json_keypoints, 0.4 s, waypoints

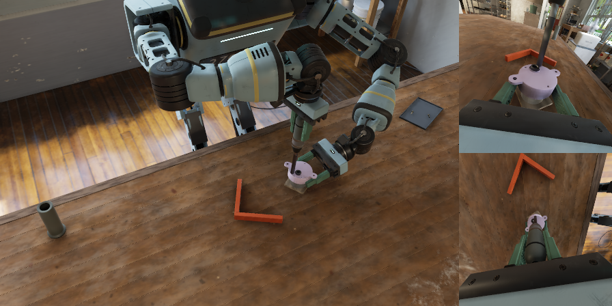R 502 -15 983, -2 2 -100, -98 -17 1, 30. L 498 23 797, 0 -97 -26, -100 0 0, 68. Base. Camera 1139 -537 1727, -62 31 -72, 44 90 1
{"right": {"points": [503.9, -17.3, 1103.3, 526.6, -11.0, 982.9, 477.0, -19.8, 983.7]}, "left": {"points": [498.3, 138.5, 827.8, 454.6, 22.6, 796.7, 542.3, 22.7, 796.7]}, "base": [0.0, 0.0, 0.000]}

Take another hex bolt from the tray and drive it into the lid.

{"right": {"points": [502.6, 22.0, 1138.8, 510.8, 25.7, 1018.7, 490.7, 22.2, 1019.0]}, "left": {"points": [498.2, 138.5, 828.1, 446.7, 22.5, 796.8, 550.4, 22.8, 796.9]}, "base": [0.0, -0.2, 0.000]}
